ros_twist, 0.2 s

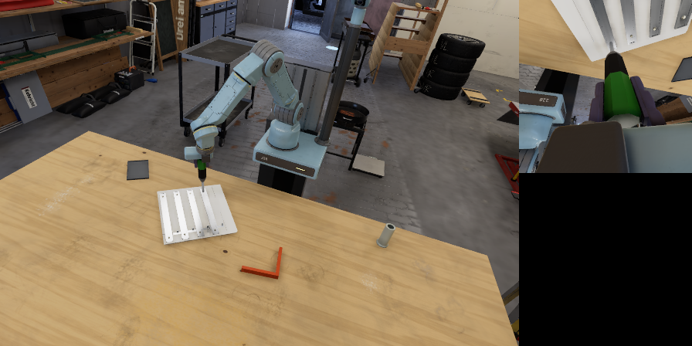R 473 -211 959, -25 -8 -96, 50 -86 -6, 33. Base. Camera 1406 257 1691, -79 -20 -58, -33 93 12

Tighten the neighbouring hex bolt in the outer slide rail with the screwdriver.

twist: {linear: {x: -0.044, y: -0.012, z: 0.014}, angular: {x: 0.06, y: -0.22, z: 0.00}}
gripper: {position: 0.000}
cmd_vel: {linear: {x: 0.000, y: 0.000}, angular: {z: 0.00}}
